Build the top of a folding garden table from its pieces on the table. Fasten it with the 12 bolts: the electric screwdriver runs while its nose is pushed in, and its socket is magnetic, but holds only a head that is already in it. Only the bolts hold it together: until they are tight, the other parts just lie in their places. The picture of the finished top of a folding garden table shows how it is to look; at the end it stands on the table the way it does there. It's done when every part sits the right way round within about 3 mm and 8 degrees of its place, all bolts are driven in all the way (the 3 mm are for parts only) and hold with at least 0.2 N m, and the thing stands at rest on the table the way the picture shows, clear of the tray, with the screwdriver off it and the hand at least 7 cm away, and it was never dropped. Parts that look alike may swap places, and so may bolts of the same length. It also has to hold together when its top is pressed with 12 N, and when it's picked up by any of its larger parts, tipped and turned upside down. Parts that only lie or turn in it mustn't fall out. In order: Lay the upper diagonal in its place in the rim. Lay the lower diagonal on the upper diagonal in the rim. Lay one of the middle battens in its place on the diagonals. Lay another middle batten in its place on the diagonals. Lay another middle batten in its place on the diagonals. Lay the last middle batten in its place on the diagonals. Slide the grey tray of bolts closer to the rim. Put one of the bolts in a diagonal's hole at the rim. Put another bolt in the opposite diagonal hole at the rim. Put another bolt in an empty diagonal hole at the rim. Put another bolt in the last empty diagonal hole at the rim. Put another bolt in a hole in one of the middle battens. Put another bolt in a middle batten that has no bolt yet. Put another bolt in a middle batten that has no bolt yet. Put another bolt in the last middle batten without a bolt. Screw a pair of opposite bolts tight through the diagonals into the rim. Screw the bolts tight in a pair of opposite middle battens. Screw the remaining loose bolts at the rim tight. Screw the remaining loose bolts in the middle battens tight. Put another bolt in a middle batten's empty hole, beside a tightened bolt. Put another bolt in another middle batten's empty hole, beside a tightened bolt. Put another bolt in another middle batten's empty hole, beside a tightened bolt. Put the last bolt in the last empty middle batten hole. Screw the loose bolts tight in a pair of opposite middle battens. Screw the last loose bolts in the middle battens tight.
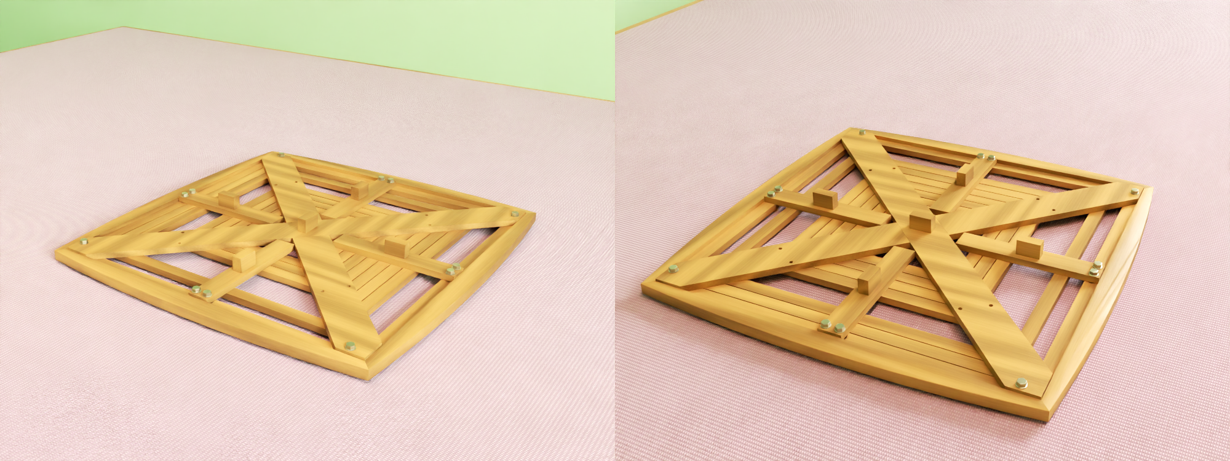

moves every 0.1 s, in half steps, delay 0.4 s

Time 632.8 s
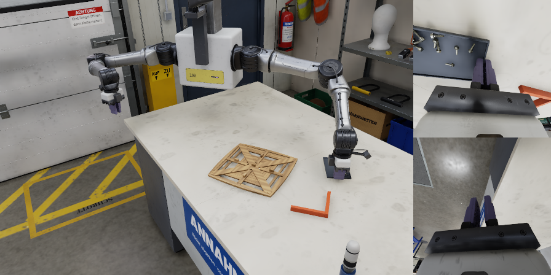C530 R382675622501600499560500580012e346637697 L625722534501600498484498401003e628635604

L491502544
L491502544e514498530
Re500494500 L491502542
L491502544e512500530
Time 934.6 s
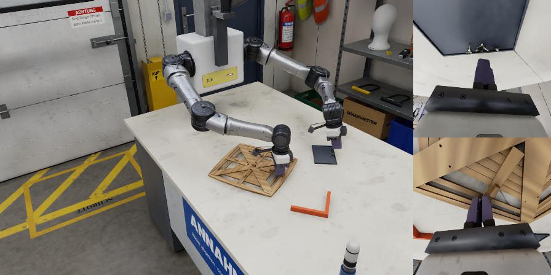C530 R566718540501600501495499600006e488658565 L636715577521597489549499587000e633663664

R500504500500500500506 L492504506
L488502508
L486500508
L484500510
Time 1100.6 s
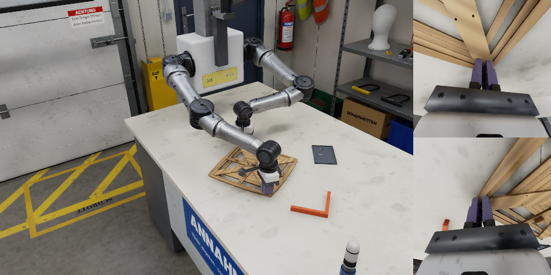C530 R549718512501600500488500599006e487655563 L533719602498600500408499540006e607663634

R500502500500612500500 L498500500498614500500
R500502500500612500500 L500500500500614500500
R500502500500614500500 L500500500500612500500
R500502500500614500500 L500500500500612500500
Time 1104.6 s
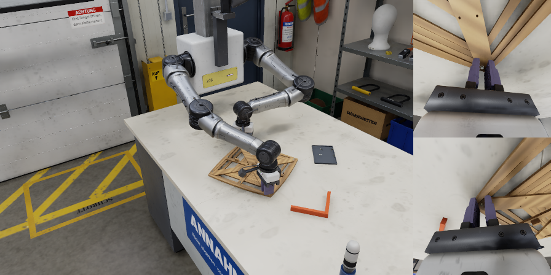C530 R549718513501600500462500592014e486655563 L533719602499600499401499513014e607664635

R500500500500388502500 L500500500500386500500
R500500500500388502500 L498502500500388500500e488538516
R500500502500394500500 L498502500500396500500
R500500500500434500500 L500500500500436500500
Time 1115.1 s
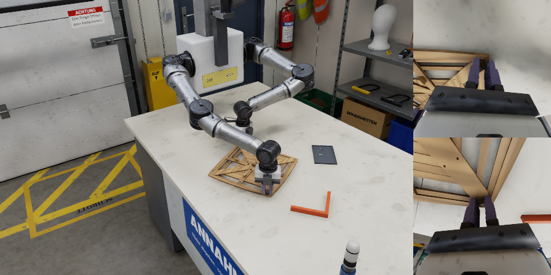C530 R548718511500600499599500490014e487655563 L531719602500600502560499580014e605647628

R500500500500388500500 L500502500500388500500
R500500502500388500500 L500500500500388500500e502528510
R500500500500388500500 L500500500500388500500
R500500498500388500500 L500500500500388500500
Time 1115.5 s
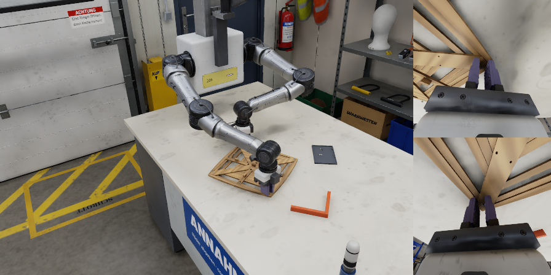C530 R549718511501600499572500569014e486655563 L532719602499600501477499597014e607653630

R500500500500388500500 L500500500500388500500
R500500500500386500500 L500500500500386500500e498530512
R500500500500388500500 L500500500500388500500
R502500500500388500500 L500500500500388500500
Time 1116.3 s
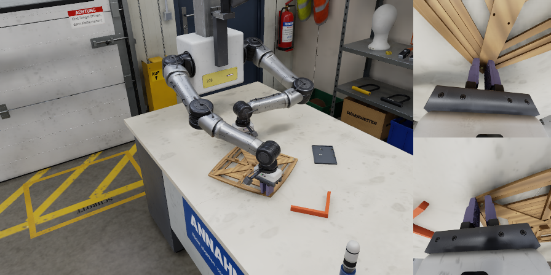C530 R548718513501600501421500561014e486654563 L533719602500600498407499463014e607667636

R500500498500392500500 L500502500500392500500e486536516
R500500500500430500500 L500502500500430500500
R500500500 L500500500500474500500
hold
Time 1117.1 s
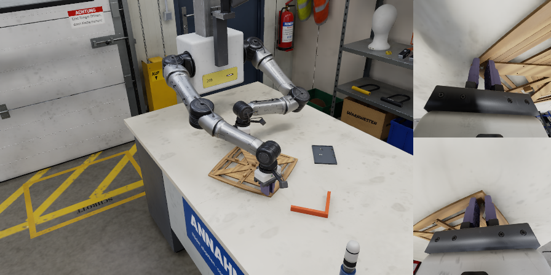C530 R547718512500600501418501442014e487654563 L533719603501600499509499400014e604681642

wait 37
L500502500500502500500
R498500498500500502492 L500502500500502500492
hold
hold
hold
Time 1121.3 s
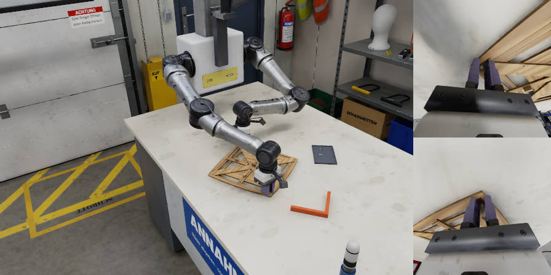C530 R547718512500600501418501442014e487654563 L533719603501600499508499400014e604681642

hold
hold
R500500500500500500497
hold
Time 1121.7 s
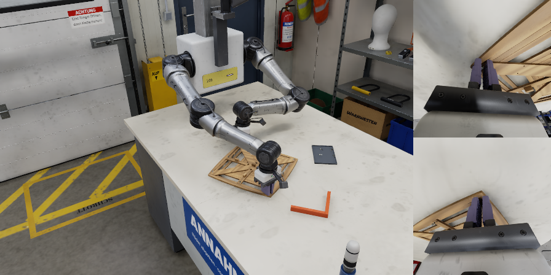C530 R547718512499600501418500442006e487654563 L533719603501600499507499400007e604681642

R500500500500512500500 L500500500500512500500
R500500500500552500500 L500500500500552500500
R500502500500592500500 L500502500500592500500
R500502500500610500500 L500502500500610500500e512458482
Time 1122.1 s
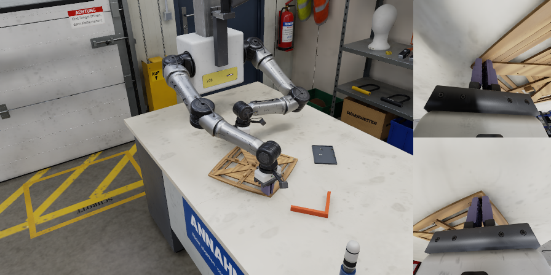C530 R547718512499600501418500442006e487654563 L533719603501600499508499400006e604681642

R500500500498614500500 L498502500500614500500
R500500500498612500500 L500502500500612500500
R500500500500612500500 L500502500500612500500
R500500500500612500500 L500502500500612500500e506460484
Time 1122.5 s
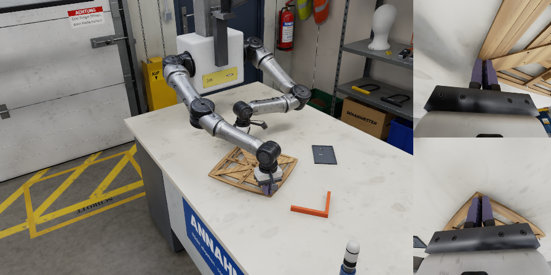C530 R548718513500600502401500487006e487654563 L533719603501600499460499408006e605677640

R500500500500612500500 L500500500500612500500
R500500500500612498500 L500500500500612500500
R500500500500612500500 L500500500500612500500
R498500500500612500500 L500500500500612500500e500464484
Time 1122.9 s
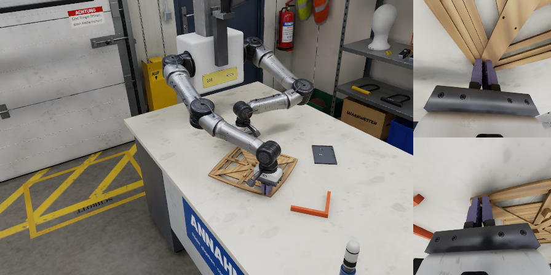C530 R548718513500600501425499567006e487654563 L533719602499600499404499471006e607669637

R500500500500614500500 L500500500500614500500
R500500500500614500500 L500500500500612500500
R500500500500612500500 L500500500500612500500
R500500500500612500500 L500500500500612500500e494466488
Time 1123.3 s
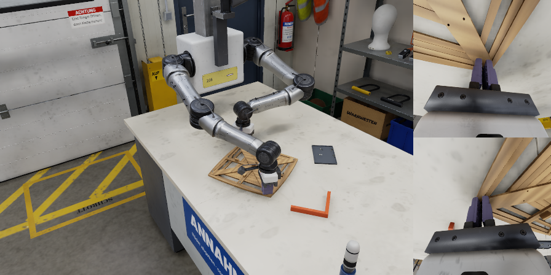C530 R549718512501600501501499600006e487654563 L533719601498600500415499553006e607661634

R500500500500614500500e500506502 L500500500500614500500
R500500500500612500500 L500500500498614500500
R500500500500612500500 L498500500498612500500
R500500500500612502500 L498500500500612500500
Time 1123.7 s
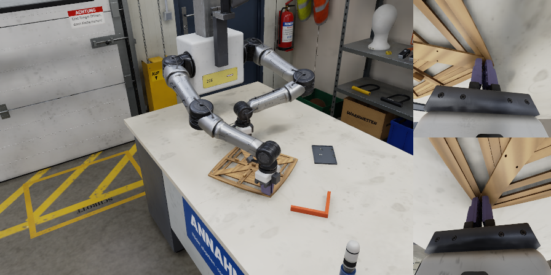C530 R549718511501600500577499564006e486655563 L532719602498600501484498599006e607654631

R500500500500612502500 L500500500500612500500
R500500500500612500500 L500500500500612500500e492470490
R500500500500614500500 L500500500500614500500
R500500500500614500500 L500500500500612500500
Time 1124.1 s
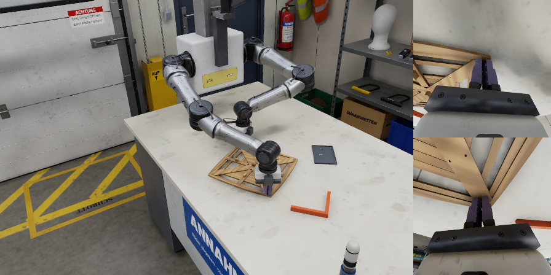C530 R548718511500600499596500473006e487656564 L531719602500600502573499569006e605646628

R500500500500612500500 L500500500500612500500
R500500500500612500500 L500500500500612500500
R500500500500602500500 L500500500500602500500
R500500500500560500500 L500500500500560500500
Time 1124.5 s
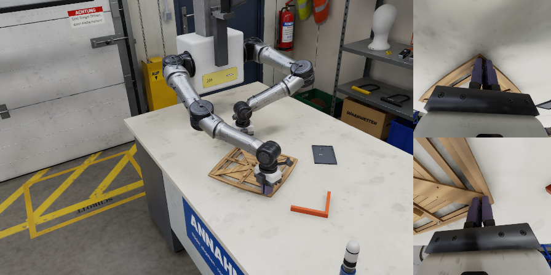C530 R547718511499600500552500414006e487656564 L532719603501600501600499500006e604642627

R500500500500520500508 L500500500500520500508
hold
R500498500 L500498500
hold
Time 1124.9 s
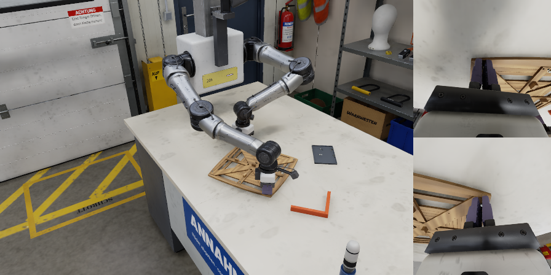C530 R547719512499600500478500403006e487657564 L532719603502600500572499431006e602638625

R500498500500488500500 L500500500500488500500e498494498
R500500500500446500500 L500500500500448500500
R500500500500406500500 L500498500500408500500
R500500500500392500500 L500500500500390500500
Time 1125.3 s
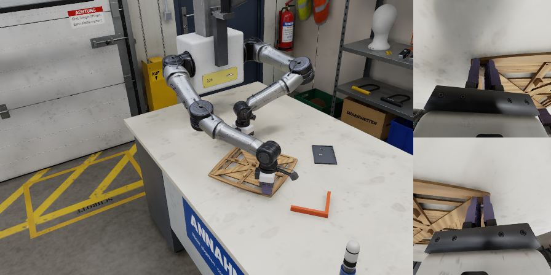C530 R547718512499600500474500403014e487657564 L532719603502600500569499428014e602637625

R500500500500388500500 L500502500500386500500
R500500500500386500500 L500502500500388500500
R500500500500386500500 L500500500500388500500e506518508
R500500500500388500500 L500500500500386500500
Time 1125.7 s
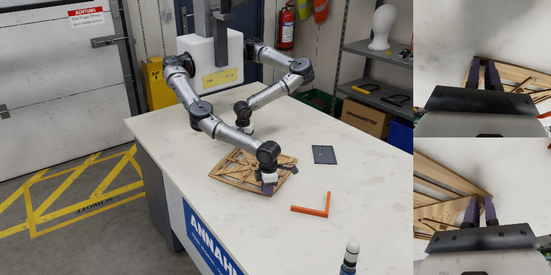C530 R547718511499600500522500403014e486657563 L532719603502600501595499468014e603638626

R502500500500388500500 L500500500500386500500
R500502502500388500500 L500502500500388500500
R500498502500388500500 L500500500500388500500e506522508
R498500498500388500500 L500500500500388500500
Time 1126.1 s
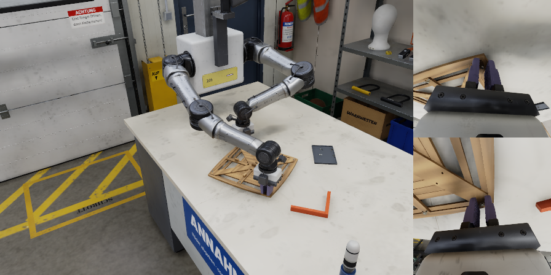C530 R548718511500600499589500453014e487656564 L531719603500600502586499551014e605644627

R500500498500388500500 L500498500500388500500
R500500500500386500500 L500500500500388500500
R500500502500386500500 L500502500500388500500
R500500500500388500500 L500500500500388500500e502526508
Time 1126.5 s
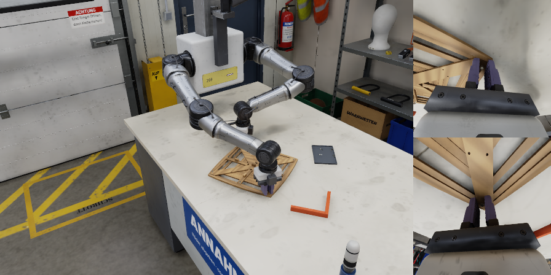C530 R549718511501600499593500536014e487655563 L532719602499600501517499599014e606649629

R500500498500388500500 L500500500500386500500
R500500500500388500500 L500500500500388500500
R500498500500386500500 L500500500500388500500
R500500500502388500500 L500502502500386500500e496532512
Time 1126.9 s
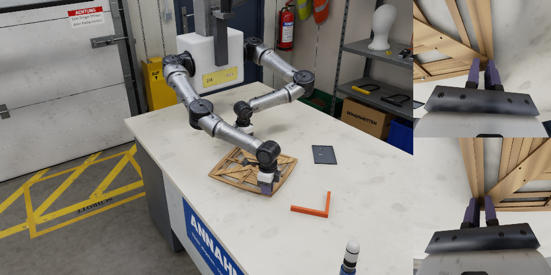C530 R549718512501600500523500597014e486655563 L532719601498600500429499570014e607657632

R500500500500388500500 L500502500500388500500
R502500500500386500500 L500500500500388500500
R500500500500388500500 L500500500500386500500
R500500500500388500500 L500500500500388500500e492534514
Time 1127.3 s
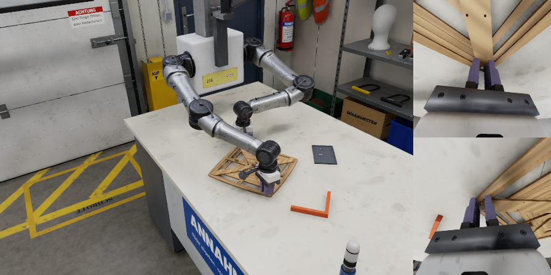C530 R548718512501600501450500587014e486655563 L533719602499600499400499502014e607663634

R500500500500386500500 L500500500500388500500
R500500500500388500500 L500500500500388500500
R500500500500400500500 L500500502500398500500e490536516
R500500500500440500500 L500500502500440500500
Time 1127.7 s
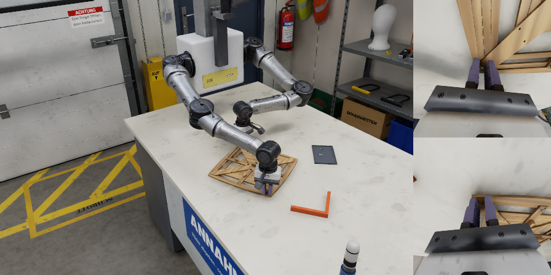C530 R548718513500600501402500519014e487654563 L534719603500600498433499425014e606671638

hold
L500500498
hold
hold
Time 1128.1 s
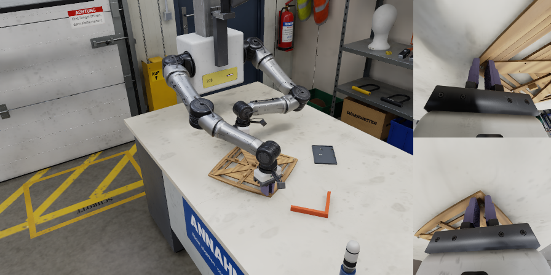C530 R547718512500600501416500445014e487654563 L533719603501600499504499400014e604679641

hold
hold
hold
hold
hold
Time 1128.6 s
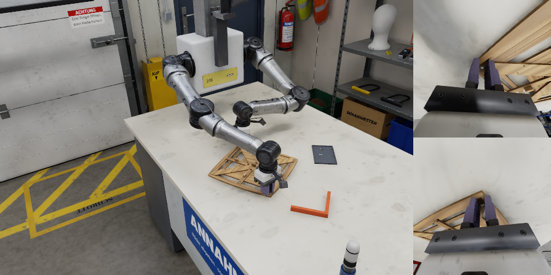C530 R547718512500600501418500443014e487654563 L533719603501600499507499400014e604680641

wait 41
R498502500500500500492 L500500500500500500492
hold
hold
hold
hold
hold
hold
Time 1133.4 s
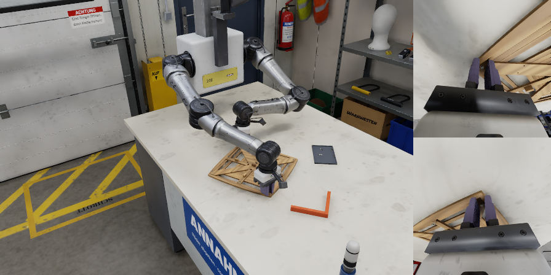C530 R547719512500600501418500443013e487654563 L533719603501600499507499400014e604680641

hold
R500500500500510500500 L500500500500512500500
R500500500500552500500 L500502500500552500500
R500502500500592500500 L500502498500592500500
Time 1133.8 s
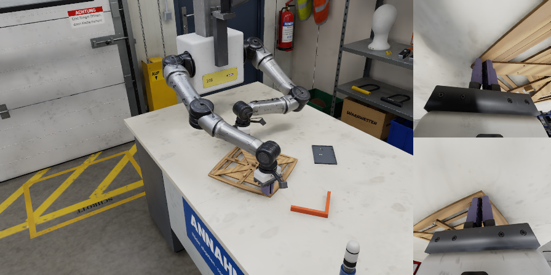C530 R547719512500600501418500443006e487654563 L533719603501600499507499400006e604680641

R500502500500610500500 L500502500500610500500e512458482
R500502498500612500500 L500502500500612500500
R500502498500612500500 L500502500500614500500
R500502500500612500500 L500502500500612500500e506462484
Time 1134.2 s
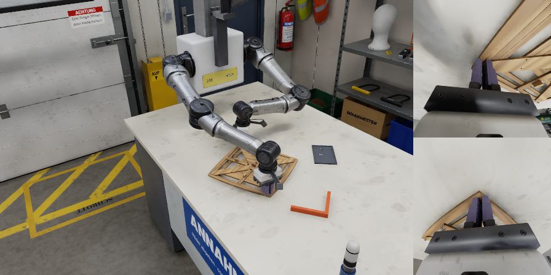C530 R547719512500600501406500466006e487654563 L533719603501600499480499402006e604678641

R500502500500614500500 L500502500500612500500
R500502500500614500500 L500502500500614500500
R498502500500612500500 L500502500500612500500
R500502500500612500500 L500502500500612500500e500462484
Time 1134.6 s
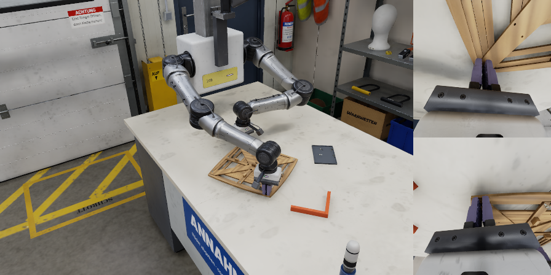C530 R548719513501600501418500558006e487655563 L533719602500600498408499461006e607667636

R500502500500614500500 L500502500500612500500
R500500500500612500500 L500502500500612500500
R500500500500612500500 L500502500500614500500
R500500500500614500500 L500502500500614498500
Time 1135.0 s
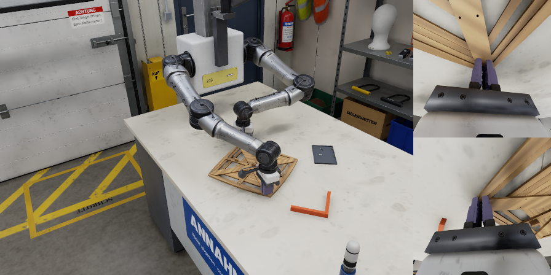C530 R549719512501600501480499598006e487655563 L533719601498600499406499534006e607662634

R500500500500612500500 L500502500498612500500e494466488
R500500500500612500500 L500500500500612500500
R500500500500612500500 L500500500500612500500
R500500500500612500500 L500500500500612500500
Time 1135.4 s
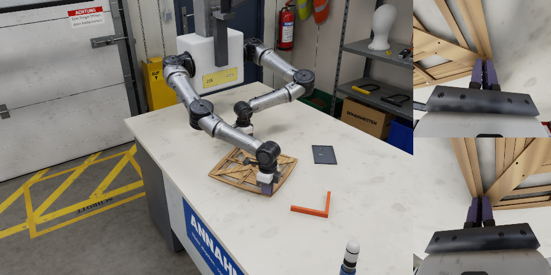C530 R549719511501600500561499579006e487655563 L532719601498600501465498594006e607655631

R500500500500614500500 L500500500500614500500
R500500500500612500500 L500500500500612500500
R500500500500612500500 L500500500498612500500e492472490
R500500500500612500500 L500502500498612500500
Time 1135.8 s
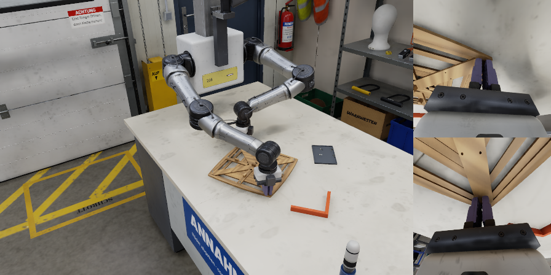C530 R548719511501600499600499505006e486655563 L532719602499600502548499588006e606648629

R500500500500614500500 L500502500500612500500
R500500500500614500500 L500500500500614500500
R500500500500612500500 L500500500500614500500
R500500500500600500500 L500500500500602500500e490478492
